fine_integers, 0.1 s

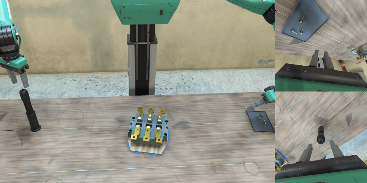R 407 -546 269, 0 0 -100, -50 -86 0, 58. L 411 505 107, -35 -49 -80, 48 -83 29, 18. Camera 1298 -93 864, -80 4 -60, 5 100 0
40746,-54590,26915,30315,-8206,36,5791,41060,50542,10724,25744,5714,-6607,1774

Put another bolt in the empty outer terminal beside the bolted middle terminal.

40753,-54576,26925,30322,-8206,33,5791,39433,54931,8560,25220,9835,-7115,1774
